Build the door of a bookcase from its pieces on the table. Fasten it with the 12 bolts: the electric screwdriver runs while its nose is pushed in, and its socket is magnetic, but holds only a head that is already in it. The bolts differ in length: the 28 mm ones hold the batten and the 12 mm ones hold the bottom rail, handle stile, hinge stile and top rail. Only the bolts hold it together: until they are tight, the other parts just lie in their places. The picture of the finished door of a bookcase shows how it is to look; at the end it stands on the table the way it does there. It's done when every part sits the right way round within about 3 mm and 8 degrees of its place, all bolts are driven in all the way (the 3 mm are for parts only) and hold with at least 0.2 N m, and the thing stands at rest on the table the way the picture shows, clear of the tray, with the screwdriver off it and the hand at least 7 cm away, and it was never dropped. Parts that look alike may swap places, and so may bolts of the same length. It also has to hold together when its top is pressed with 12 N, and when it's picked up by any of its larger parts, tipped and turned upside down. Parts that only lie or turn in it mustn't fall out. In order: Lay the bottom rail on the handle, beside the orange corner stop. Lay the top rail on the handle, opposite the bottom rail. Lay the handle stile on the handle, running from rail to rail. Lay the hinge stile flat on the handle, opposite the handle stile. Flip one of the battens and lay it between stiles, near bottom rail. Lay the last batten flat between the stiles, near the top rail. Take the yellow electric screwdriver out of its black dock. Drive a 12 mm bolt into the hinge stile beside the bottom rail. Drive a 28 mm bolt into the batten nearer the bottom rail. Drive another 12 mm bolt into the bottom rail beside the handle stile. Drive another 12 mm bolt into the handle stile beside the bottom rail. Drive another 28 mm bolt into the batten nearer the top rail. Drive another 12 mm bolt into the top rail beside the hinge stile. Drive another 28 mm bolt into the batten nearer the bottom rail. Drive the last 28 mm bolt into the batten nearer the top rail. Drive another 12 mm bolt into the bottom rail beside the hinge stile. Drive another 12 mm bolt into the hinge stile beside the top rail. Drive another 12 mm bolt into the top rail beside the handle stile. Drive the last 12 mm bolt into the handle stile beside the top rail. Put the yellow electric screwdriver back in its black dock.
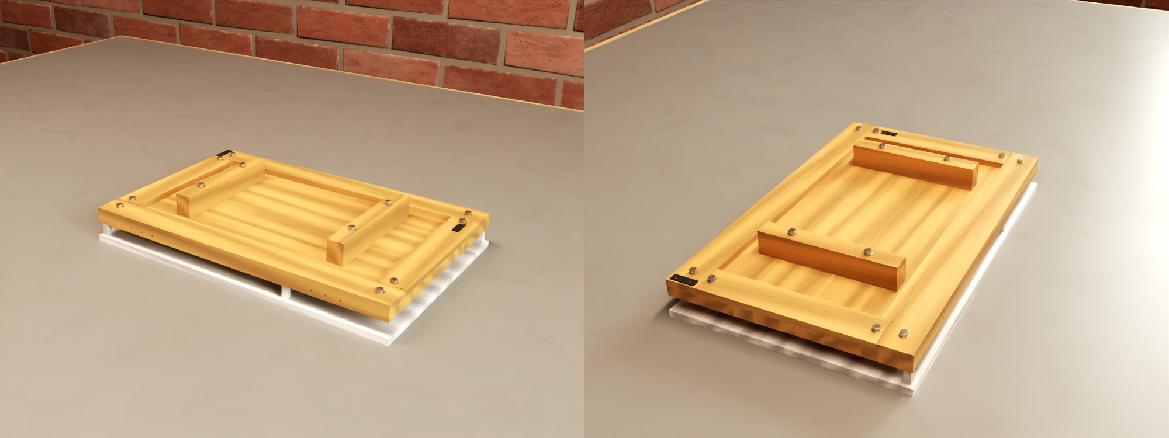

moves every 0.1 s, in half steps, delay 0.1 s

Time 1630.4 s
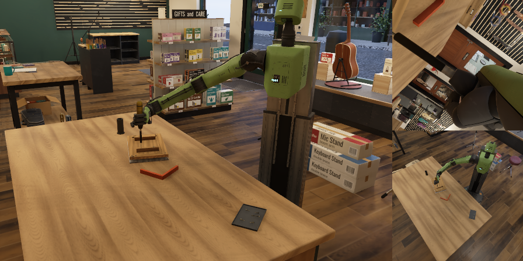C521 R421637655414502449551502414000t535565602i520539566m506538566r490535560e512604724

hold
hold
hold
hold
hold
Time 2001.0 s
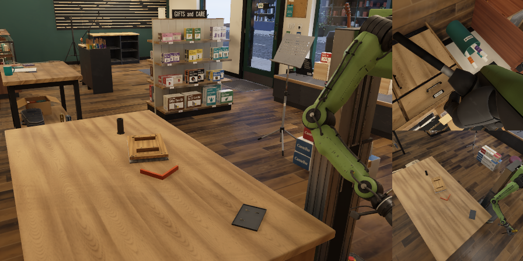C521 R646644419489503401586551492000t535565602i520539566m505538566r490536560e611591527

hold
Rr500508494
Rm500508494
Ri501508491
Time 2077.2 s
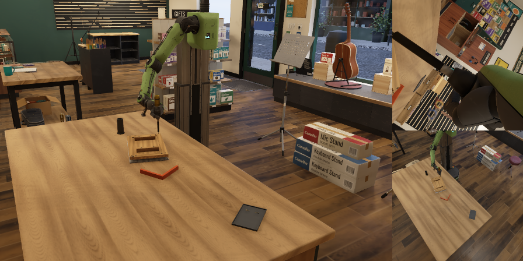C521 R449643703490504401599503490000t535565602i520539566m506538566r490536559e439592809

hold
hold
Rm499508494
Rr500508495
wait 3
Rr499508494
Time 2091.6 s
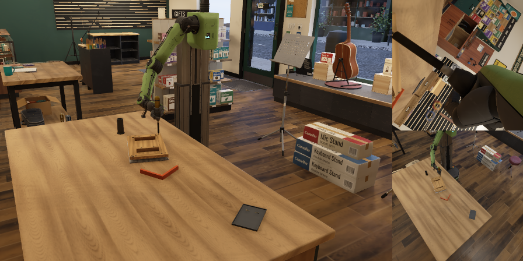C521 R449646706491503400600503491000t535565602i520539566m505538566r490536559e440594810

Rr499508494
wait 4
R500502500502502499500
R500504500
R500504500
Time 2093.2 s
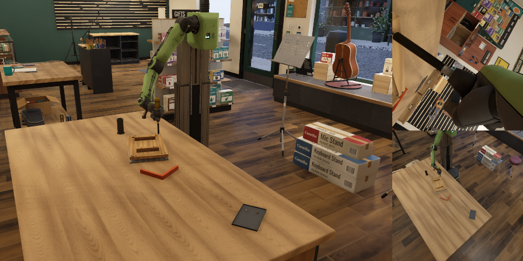C521 R449647706489504401599503489000t535565602i520539566m505538566r490536559e441594809

Ri502508492
hold
R498506501
R498506501500502500500i501508492
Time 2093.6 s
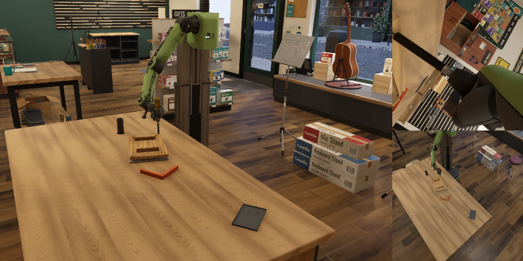C521 R448648706489504401599503489000t535565602i521539566m505538566r490536559e441594809

hold
R500506500
hold
Rm501508495
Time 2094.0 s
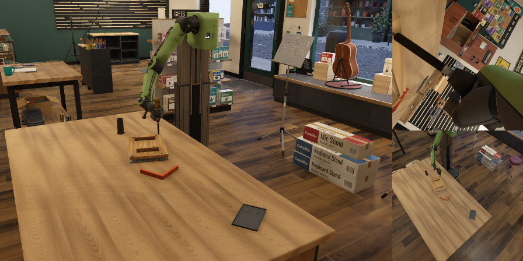C521 R448648706488505401599503488000t535565602i521539566m505538566r490536559e441594809

R500506500
Ri500508492
hold
Rm500508494
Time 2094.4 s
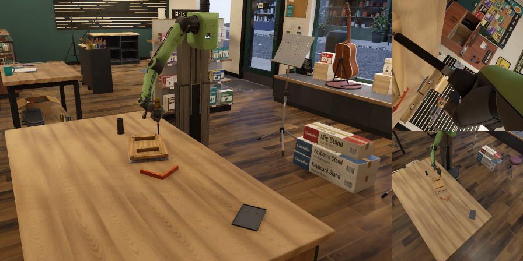C521 R448648706488505401599503488000t535565602i520539566m506538566r491536560e441594809

hold
R501508502
Ri501508491m499508494
hold
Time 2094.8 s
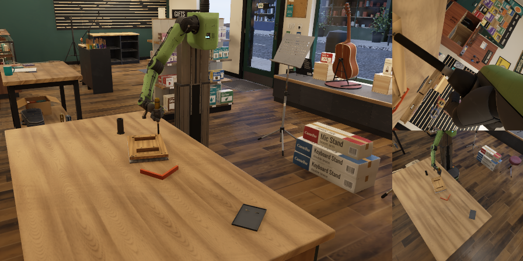C521 R448648706488505401599503488000t535565602i520539566m506538566r491536560e441595809

R500506500498502501500
hold
hold
R498506501
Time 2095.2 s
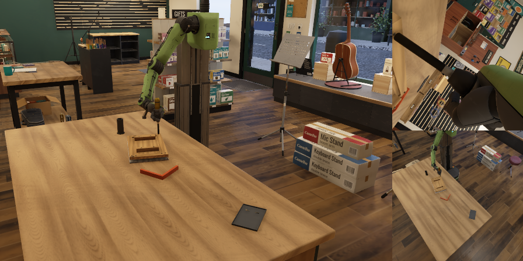C521 R448648706488504401599503488000t535565602i520539566m505538566r490536560e442595809

Rr499508494
hold
hold
R498508501
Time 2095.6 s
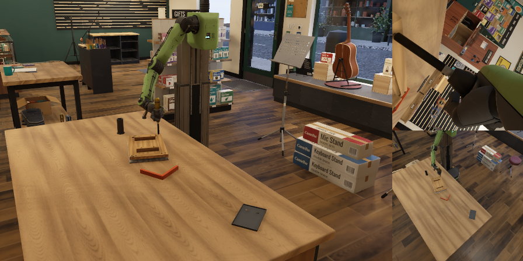C521 R448648706487505401599503488000t535565602i520539566m505538566r490536560e442595809

hold
hold
hold
hold
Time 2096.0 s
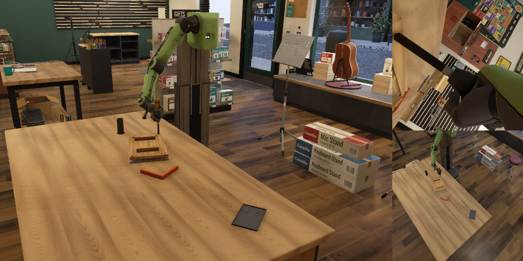C521 R448649706487505401599503487000t535565602i520539566m505538566r490536560e442595809

Rm501508494
hold
hold
R499508503498502501500m500508494
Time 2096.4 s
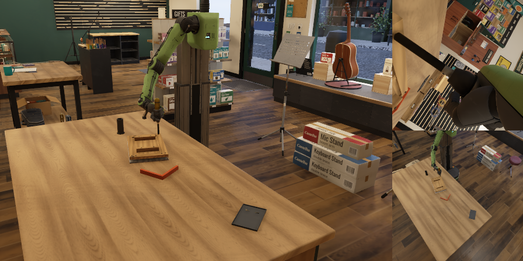C521 R448649706487505401599503487000t535565602i520539566m506538566r490536560e442595809

hold
hold
hold
hold
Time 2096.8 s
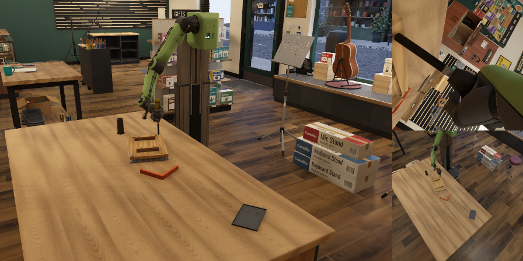C521 R448649706487505401599503487000t535565602i520539566m506538566r490536560e442595809

R498508501
hold
hold
hold
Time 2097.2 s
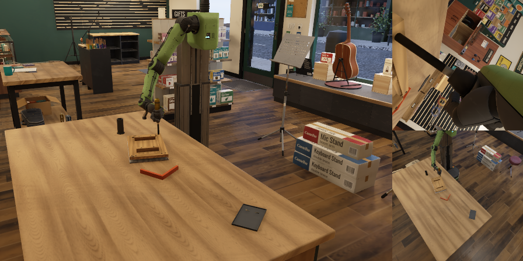C521 R448649706486505401599503487000t535565602i520539566m506538566r490536560e443595809

R499508503m499508494
hold
hold
hold
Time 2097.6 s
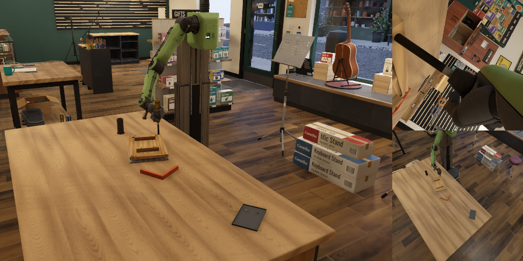C521 R448649706487504401599503487000t535565602i520539566m505538566r490536560e442595809

Rm500508494
R498508501498502501500
hold
hold
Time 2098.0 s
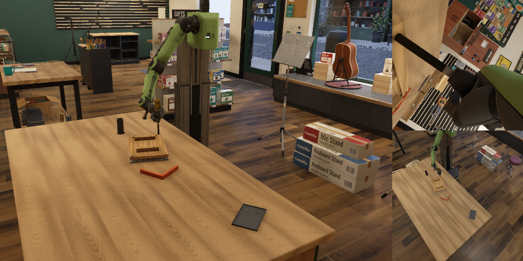C521 R448649706486504401599503487000t535565602i520539566m505538566r490536560e443595808

hold
hold
Rm501508494
hold
hold
hold
hold
Rm500508494
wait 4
R499504503498500501500
R501500502498498501500r500507493
R502498504m499508494
R502496504498498501500
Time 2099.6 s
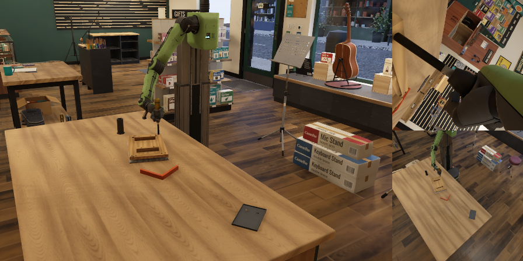C521 R448649706487505401599503487000t535565602i520539566m506538566r490536559e442595809

R510496504497496508500
R524496505495496519500
R531496507496496528500
R533498506497498529500m500508494
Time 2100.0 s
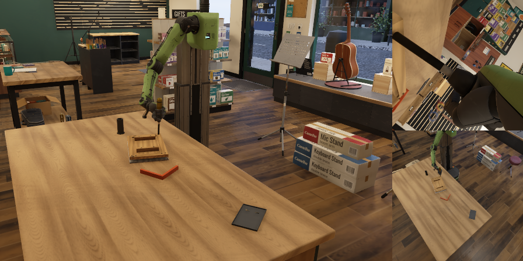C521 R451648707490501401599512490000t535565602i520539566m505538566r491536559e440595811

R532500504498498527500
R529500503497500525500
R526502505496500523500r499508494
R526502505496500523500
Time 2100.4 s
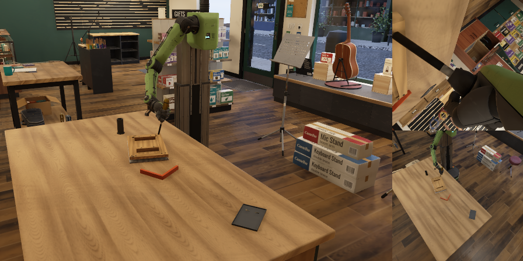C521 R457648707490497401595530490000t535565602i520539566m505538566r491536559e439595815

R524502505498500522500
R521502504498500520500
R517496504500498515500m500508494
R512488504499498509500
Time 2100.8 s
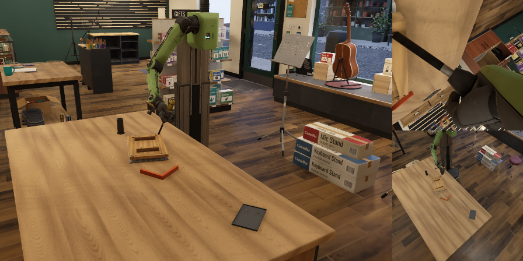C521 R462649708491493401589544489000t535565602i520539566m505538566r490536559e439596817

R507478506504496505500r500508495
R507472512509496505500
R512476523514496507500
R516488534516500508500r499508494
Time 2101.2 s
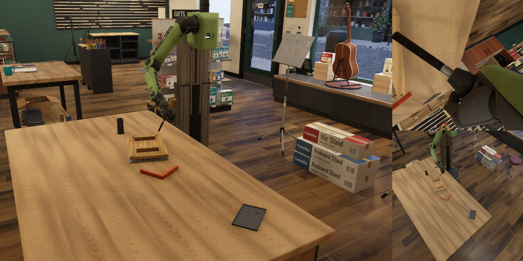C521 R464645709493496400587549492000t535565602i520539566m505538566r491536560e436594819

R512496530514500507500
hold
hold
R501498502502500499500
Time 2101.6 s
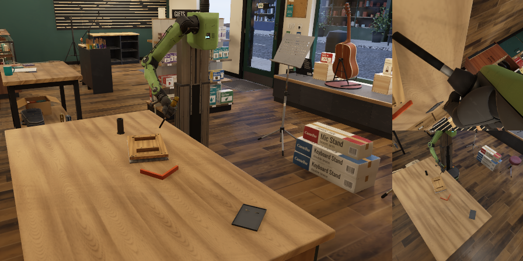C521 R466644714493502400585553495000t535565602i520539566m505538566r490536560e431591822

R501498502
hold
hold
Rm500508495
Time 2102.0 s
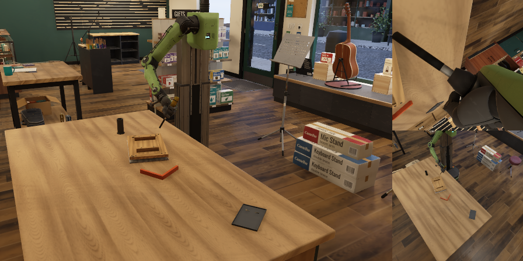C521 R466644714493503400585553495000t535565602i520539566m505538566r490536560e431591822

hold
hold
hold
Rm500508494
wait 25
Rr499507493
hold
hold
hold
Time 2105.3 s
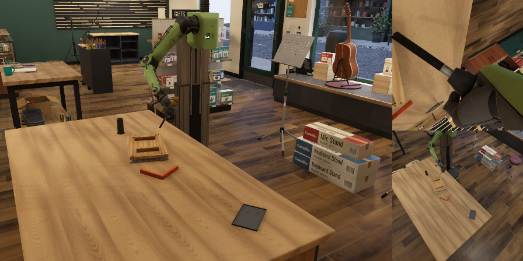C521 R466644714493503400585553495000t535565602i520539566m506538566r490536559e431591822

hold
Rr499508494
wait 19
Rr500508495
hold
Rm499508494
hold
hold
hold
hold
Rm500508494r499508494
hold
hold
hold
hold
hold
hold
hold
Rm501508494
hold
hold
Rr499507493
hold
hold
